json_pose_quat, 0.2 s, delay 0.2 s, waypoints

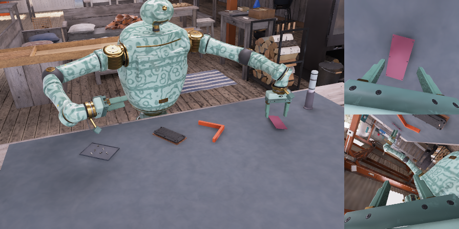R 459 -331 990, 0 100 -1, -71 0 -71, 57. L 652 361 810, -1 0 -100, -45 -89 1, 79. Base. Camera 1531 -666 1503, -78 41 -47, 49 87 -5
{"right": {"position": [0.459, -0.331, 0.990], "rotation": [0.652, -0.655, 0.272, 0.269], "gripper": 0.057}, "left": {"position": [0.652, 0.361, 0.810], "rotation": [0.003, 0.973, -0.230, -0.004], "gripper": 0.079}, "base": [0.000, 0.000, 0.000]}

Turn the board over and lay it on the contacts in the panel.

{"right": {"position": [0.460, -0.332, 0.990], "rotation": [0.654, -0.653, 0.272, 0.268]}, "left": {"position": [0.652, 0.361, 0.803], "rotation": [0.001, 0.973, -0.230, -0.001], "gripper": 0.077}, "base": [0.000, 0.000, 0.001]}
